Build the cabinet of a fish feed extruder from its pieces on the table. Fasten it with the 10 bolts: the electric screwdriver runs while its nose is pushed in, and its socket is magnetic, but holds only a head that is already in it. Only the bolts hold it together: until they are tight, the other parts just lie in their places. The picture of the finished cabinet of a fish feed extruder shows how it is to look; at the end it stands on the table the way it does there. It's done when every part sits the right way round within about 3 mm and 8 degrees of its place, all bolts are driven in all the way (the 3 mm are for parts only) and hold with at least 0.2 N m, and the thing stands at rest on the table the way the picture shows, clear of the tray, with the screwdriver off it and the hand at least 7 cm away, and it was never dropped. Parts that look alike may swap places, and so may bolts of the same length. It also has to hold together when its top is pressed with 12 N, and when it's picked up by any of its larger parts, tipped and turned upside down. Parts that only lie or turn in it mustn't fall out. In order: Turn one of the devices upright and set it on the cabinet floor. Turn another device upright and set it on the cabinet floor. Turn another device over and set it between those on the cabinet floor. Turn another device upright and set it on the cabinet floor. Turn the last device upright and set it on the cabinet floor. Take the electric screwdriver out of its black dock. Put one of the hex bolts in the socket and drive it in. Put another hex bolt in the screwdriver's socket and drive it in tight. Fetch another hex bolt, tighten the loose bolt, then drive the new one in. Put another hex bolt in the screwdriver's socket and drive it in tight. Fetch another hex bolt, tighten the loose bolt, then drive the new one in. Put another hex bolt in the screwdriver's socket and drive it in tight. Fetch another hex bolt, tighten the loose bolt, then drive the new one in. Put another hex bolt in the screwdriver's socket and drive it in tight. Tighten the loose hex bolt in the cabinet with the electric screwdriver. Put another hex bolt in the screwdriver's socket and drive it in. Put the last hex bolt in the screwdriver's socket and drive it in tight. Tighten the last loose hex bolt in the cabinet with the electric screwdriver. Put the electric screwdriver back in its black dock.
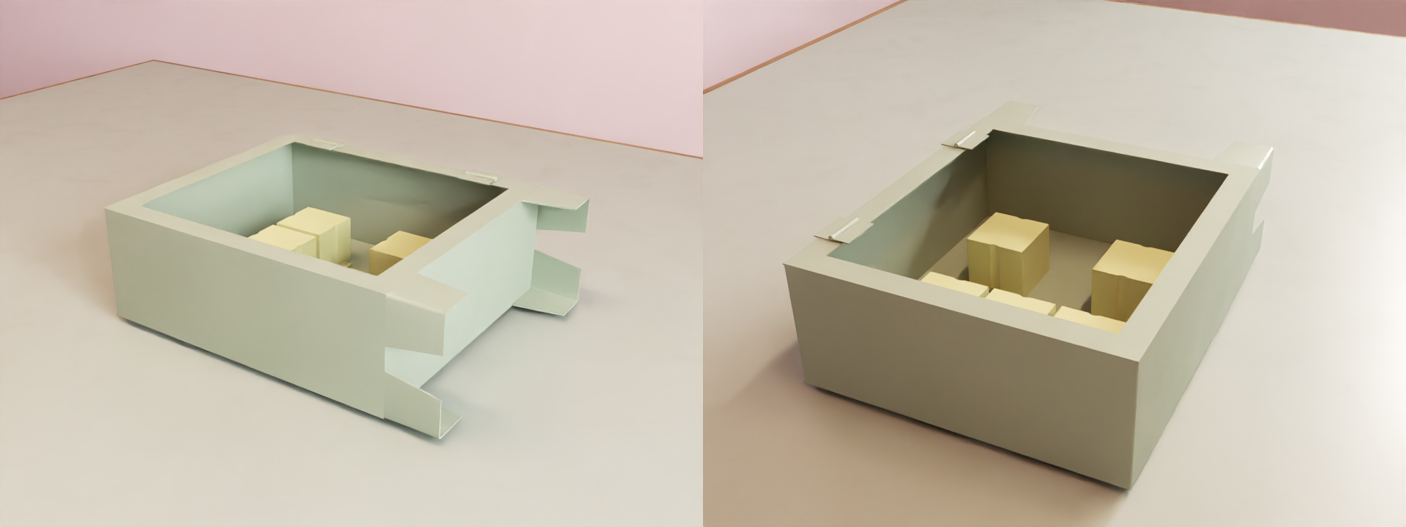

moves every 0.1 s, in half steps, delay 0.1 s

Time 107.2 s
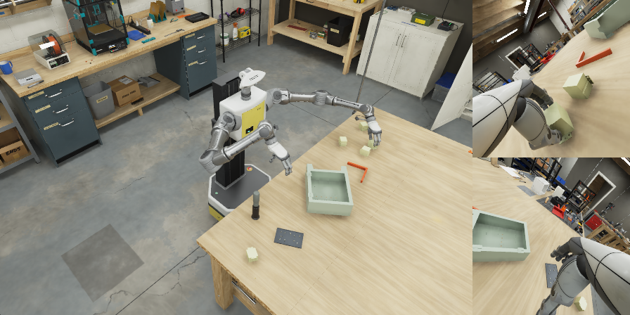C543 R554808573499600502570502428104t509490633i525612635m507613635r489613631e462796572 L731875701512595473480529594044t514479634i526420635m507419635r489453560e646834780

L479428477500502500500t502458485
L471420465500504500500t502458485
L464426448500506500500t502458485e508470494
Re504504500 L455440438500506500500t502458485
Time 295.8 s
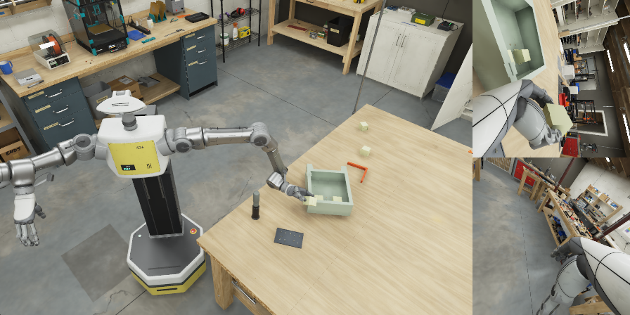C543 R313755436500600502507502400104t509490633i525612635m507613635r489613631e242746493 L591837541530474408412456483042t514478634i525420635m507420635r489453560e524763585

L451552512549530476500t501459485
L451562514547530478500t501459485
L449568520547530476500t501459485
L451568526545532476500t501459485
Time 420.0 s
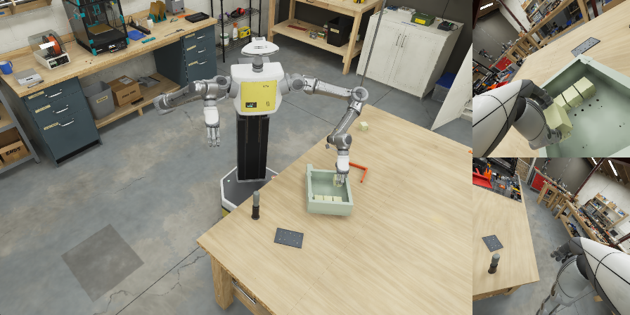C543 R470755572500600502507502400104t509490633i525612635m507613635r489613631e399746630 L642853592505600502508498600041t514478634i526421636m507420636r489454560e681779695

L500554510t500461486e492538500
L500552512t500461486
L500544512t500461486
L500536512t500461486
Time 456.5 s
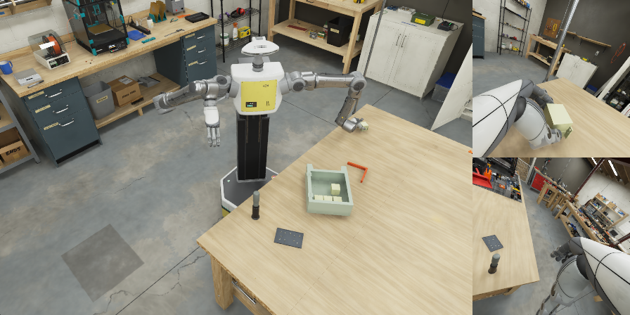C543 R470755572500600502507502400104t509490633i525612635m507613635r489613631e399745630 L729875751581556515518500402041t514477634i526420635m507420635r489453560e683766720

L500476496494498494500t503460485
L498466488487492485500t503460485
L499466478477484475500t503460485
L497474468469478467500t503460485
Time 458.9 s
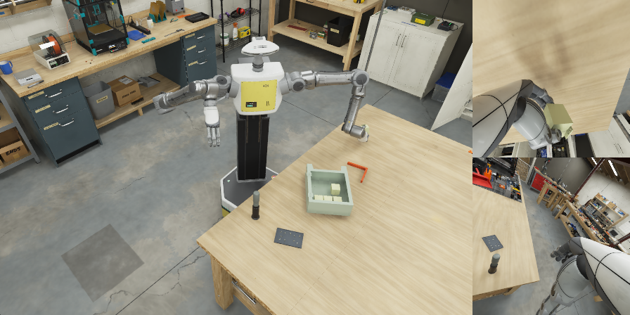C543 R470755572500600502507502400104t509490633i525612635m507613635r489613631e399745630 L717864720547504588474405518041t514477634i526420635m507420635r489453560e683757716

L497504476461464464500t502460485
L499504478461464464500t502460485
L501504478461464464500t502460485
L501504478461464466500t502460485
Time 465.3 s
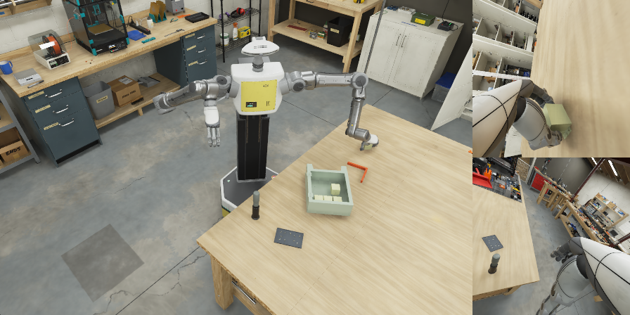C543 R470755572500600502507502400104t509490633i525612635m507613635r489613631e399745630 L722879696499583556400499499046t514480634i526418635m507418636r489453560e683762718

Lt499508500i500491500m500492500r500503506
Lt499506501i500494500r500503507
Lt500502500i500499500m500499500r500502507
Lt500502500i500499500m500499500r500500505
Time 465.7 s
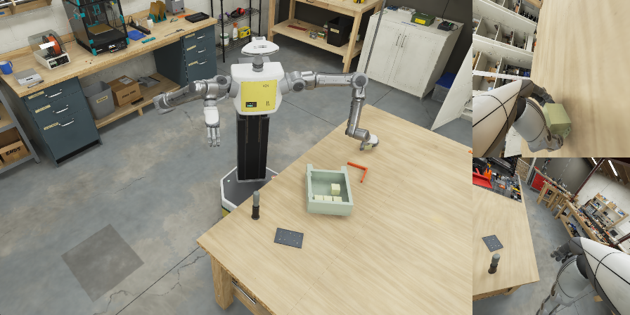C543 R470755572500600502507502400104t509490633i525612635m507613635r489613631e399745630 L722879696498583556400499499061t512487634i526410635m507410636r489456567e683762718

L498496500r500500503
L498488498t500503500i500498500m500497500r500500502
L498478494
L498464492
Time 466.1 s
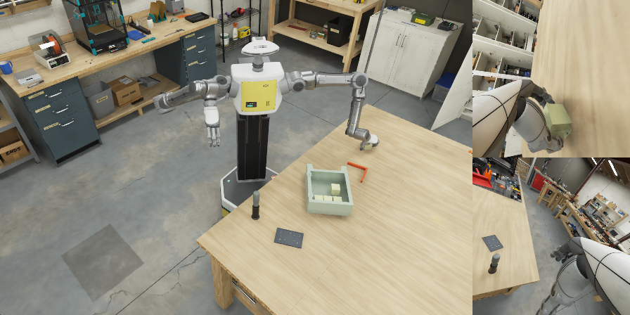C543 R470755572500600502507502400104t509490633i525612635m507613635r489613631e399745630 L722878696499583556400499499064t512489634i526409635m507409636r489457571e683762718

L498450490500498500500
L502440492500492500500
L508436496500484498500
L512438500500472496500
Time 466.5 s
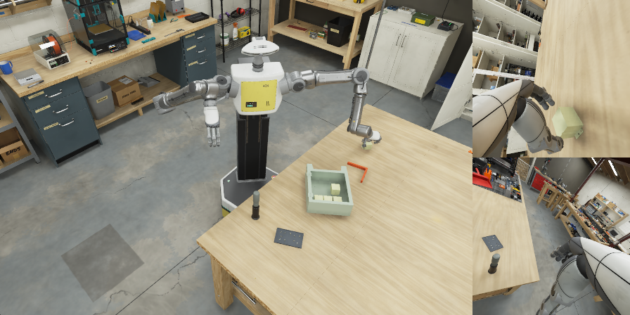C543 R470755572500600502507502400104t509490633i525612635m507613635r489613631e399745630 L723868694497583556400499495065t512490634i526409635m507408636r489457571e683754717

L516444505500460496500
L514452505500450496500
L506458504500444500500
L498464500500444502500
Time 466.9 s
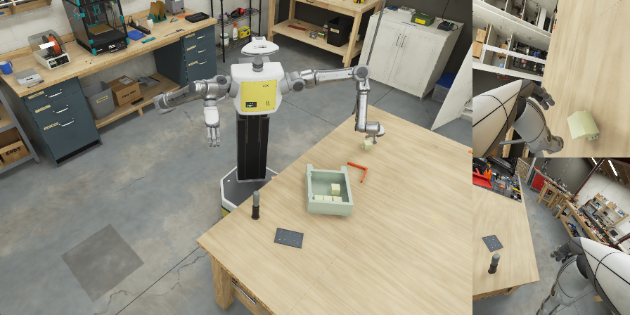C543 R470755572500600502507502400104t509490633i525612635m507613635r489613631e399745630 L726857694483583553406502466065t512490634i526408635m507408636r489457571e682748715

L492468500500450504500
L488476498500462504500
L490482498500474504500
L492488498500484502500
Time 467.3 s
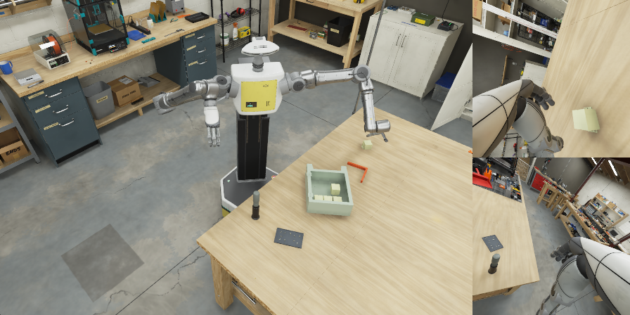C543 R470755572500600502507502400104t509490633i525612635m507613635r489613631e399745630 L724852693465583543421499438065t512490634i526408635m507408636r489457571e683749713

hold
hold
hold
hold
hold
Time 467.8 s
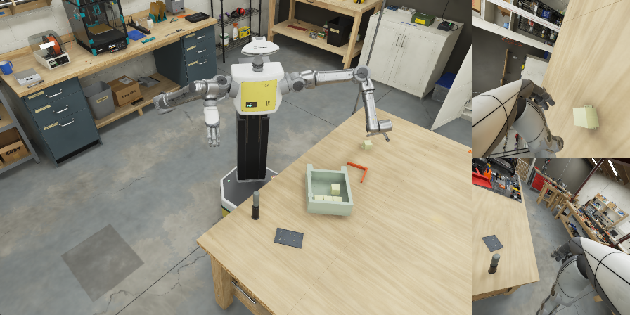C543 R470755572500600502507502400104t509490633i525612635m507613635r489613631e399745630 L724851693463583542424499434065t512490634i526408635m507408636r489457571e683750713

hold
B498500500
B489501500
B474502499
B460503499
B452504499
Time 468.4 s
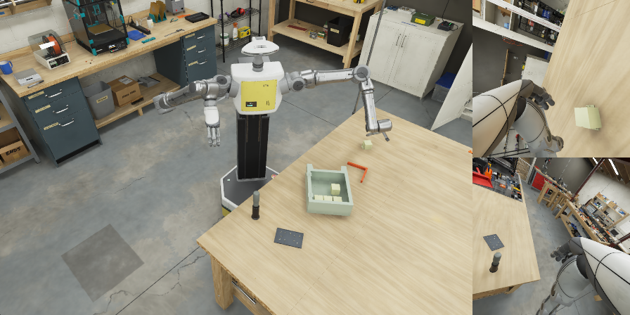C543 R470756575500600503507503400104t509490633i525612635m507613635r489613631e399745635 L724851696463583542424499435065t512490634i526408635m507408636r489457571e683749717

B453504499
B463503499
B480501500
hold
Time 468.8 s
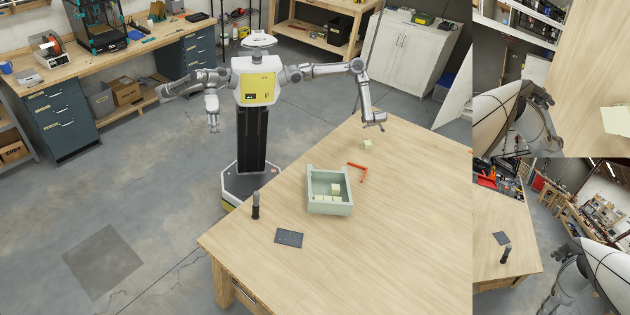C543 R469753598500600501507501400104t509490633i525612635m507613635r489613631e398745654 L723851717463583541424499435065t512490634i526408635m507408636r489456571e682750735

hold
hold
hold
hold
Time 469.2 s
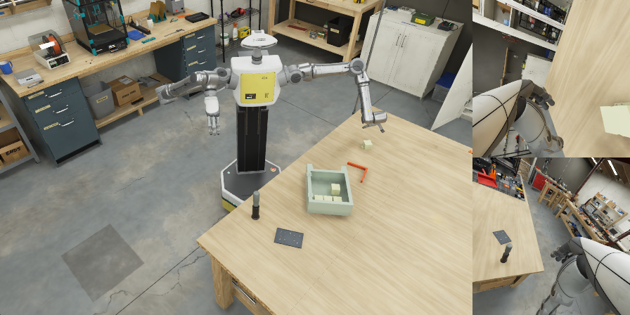C543 R469756595500600503507503400104t509490633i525612635m507613635r489613631e399745655 L723851715463583542424499435065t512490634i526408635m507408636r489457571e682750736

hold
hold
hold
hold
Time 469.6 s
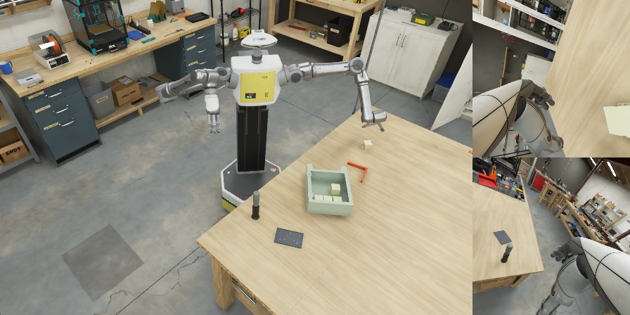C543 R469754597500600502507502400104t509490633i525612635m507613635r489613631e398745655 L723851717463583542424499435065t512490634i526408635m507408636r489456571e682750737

hold
hold
hold
hold
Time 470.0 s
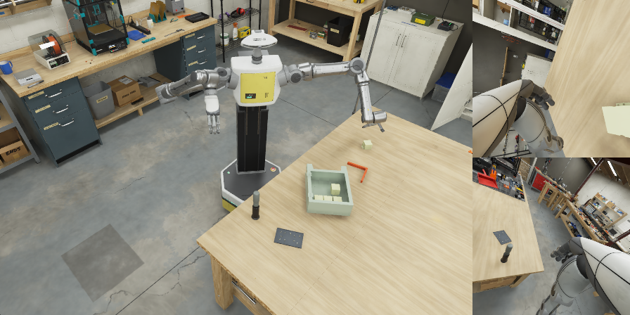C543 R469755597500600502507502400104t509490633i525612635m507613635r489613631e398745655 L723851717463583542424499435065t512490634i526408635m507408636r489456571e682750737

hold
hold
hold
hold
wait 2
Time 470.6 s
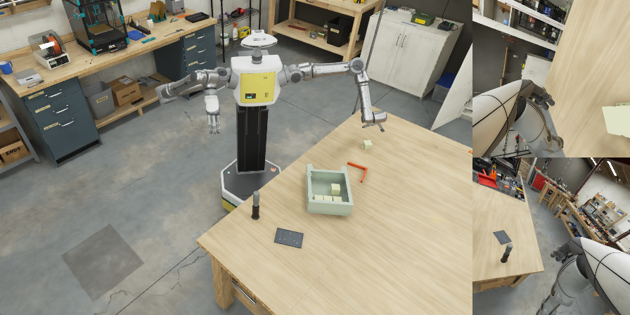C543 R469755597500600502507502400104t509490633i525612635m507613635r489613631e398745655 L723851717463583542424499435065t512490634i526408635m507408636r489457571e682750737

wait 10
L498498502500502502500
L496496504500504508500
L492496504501508516500
L490496506501514526500
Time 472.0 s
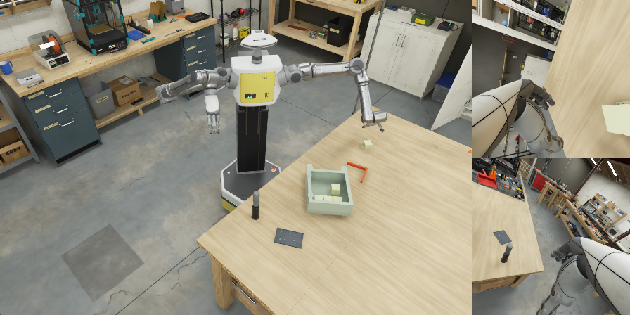C543 R469755596500600502507502400104t509490633i525612635m507613635r489613631e398745655 L723851717461582542423497436065t512490634i526408635m507408636r489457571e682750737

L488498506501518536500
L486496505500524546500
L484496503500528552500
L484496505498530552500
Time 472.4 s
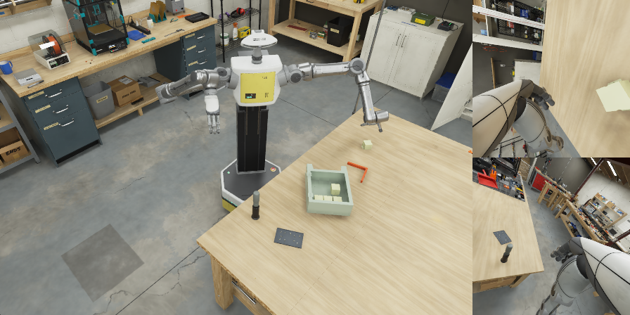C543 R469755597500600502507502400104t509490633i525612635m507613635r489613631e398745655 L720850718448570549419478446065t512490634i526408635m507408636r489457571e682750736

L484496505496530552500
L484494505494530552500
L486492503492530552500
L488494504490530552500
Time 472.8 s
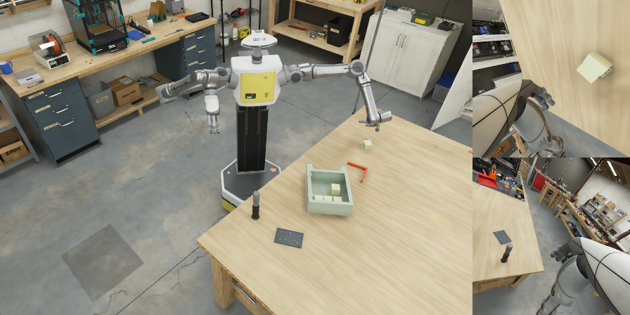C543 R469755596500600502507502400104t509490633i525612635m507613635r489613631e398745655 L715849719437549560424447464065t512490634i526408635m507408636r489457571e682753736

L490496504488532552500
L492494504486534549500
L494492502484534547500
L494494502482532547500
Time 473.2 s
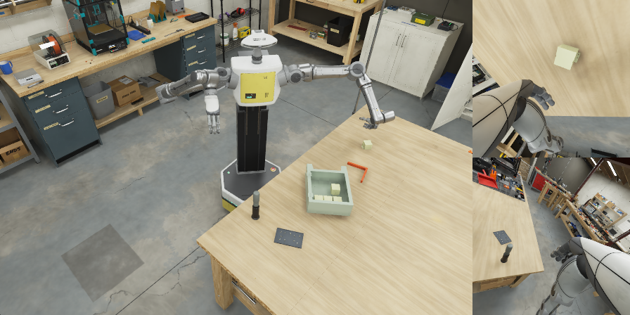C543 R469755596500600502507502400104t509490633i525612635m507613635r489613631e398745655 L713847720438531571443419485065t512490634i526408635m507408636r489457571e683756735

L496494502480532547500
L498494500478534545500
L498496500476536543500
L498498500476536543500
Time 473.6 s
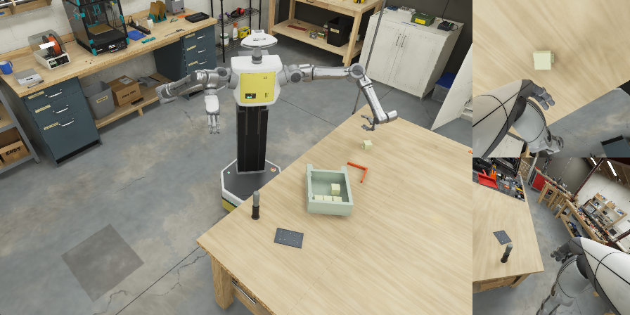C543 R469755596500600502507502400104t509490633i525612635m507613635r489613631e398745655 L712845720447522582472404508065t512490634i526408635m507408636r489456571e683759734

L500498498474536543500
L502498496472536541500
L502500496470536539500
L502504496468536537500
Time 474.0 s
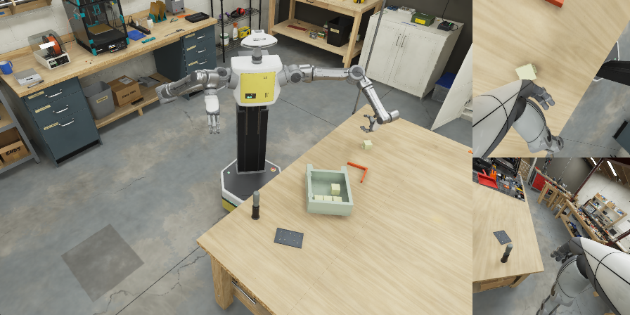C543 R469755596500600502507502400104t509490633i525612635m507613635r489613631e398745655 L713845720463525589507405529065t512490634i526408635m507408636r489457571e683762734

L502504496468536537500
L504504494467536535500
L504504490465536533500
L504506488465538531500
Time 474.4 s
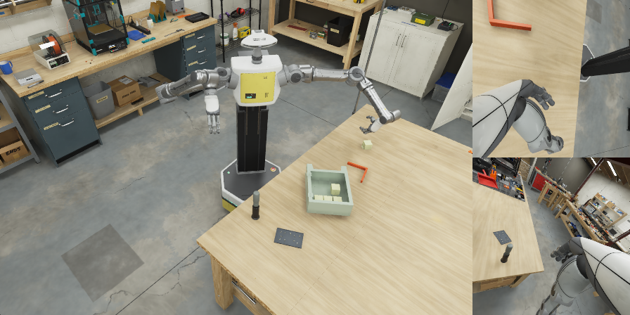C543 R469755597500600502507502400104t509490633i525612635m507613635r489613631e398745655 L715846720478538590540419543065t512490634i526408635m507408636r489456571e683765734

L505506486463538528500
L507508484461538528500
L507508484461538526500
L505508482461538524500
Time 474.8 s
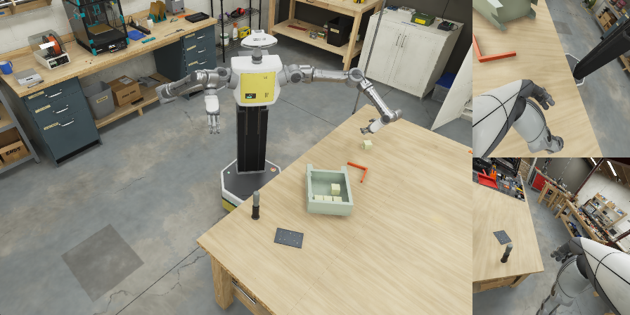C543 R469755596500600502507502400104t509490633i525612635m507613635r489613631e398745655 L718848717492558581568444547065t512490634i526408635m507408636r489457571e683767733

L505508480459538522500
L505508478457538520500
L505508474455538520500e498510490
L505508472455538518500
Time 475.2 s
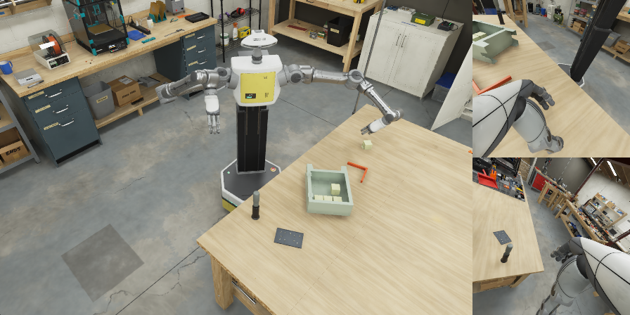C543 R469755596500600502507502400104t509490633i525612635m507613635r489613631e398745655 L720852712500578562587470538065t512490634i526408635m507408636r489457571e682770733

L505508470455538516500
L503508468455538512500
L503506470458536510500
L501506474462530508500
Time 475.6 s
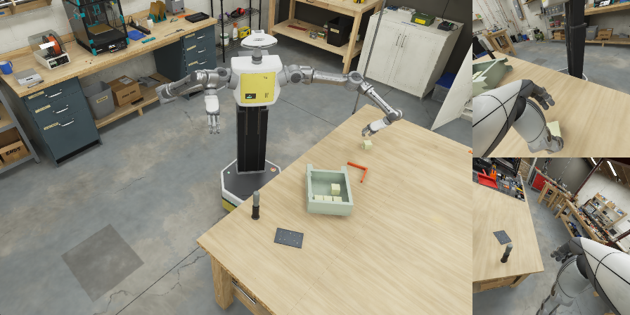C543 R469755596500600502507502400104t509490633i525612635m507613635r489613631e398745655 L722855705503594533598491519065t512490634i526408635m507408636r489457571e682772732

L501506478470524507500
L501504484480516503500
L498502490488510502500
hold
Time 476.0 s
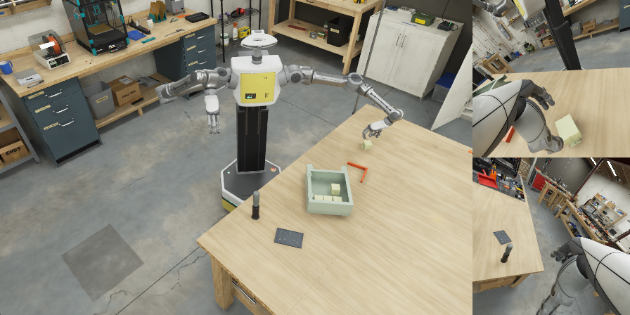C543 R469755597500600502507502400104t509490633i525612635m507613635r489613631e398745655 L723857699502599511600498502065t512490634i526408635m507408636r489457571e682775731

hold
hold
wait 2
L498496502498500500500
hold
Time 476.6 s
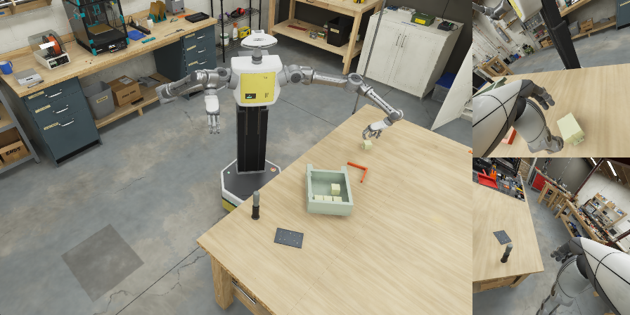C543 R469755596500600502507502400104t509490633i525612635m507613635r489613631e398745655 L723858698502600509600498500065t512490634i526408635m507408636r489457571e682775731

hold
L498498502
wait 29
L498504504
L498514504500498500500
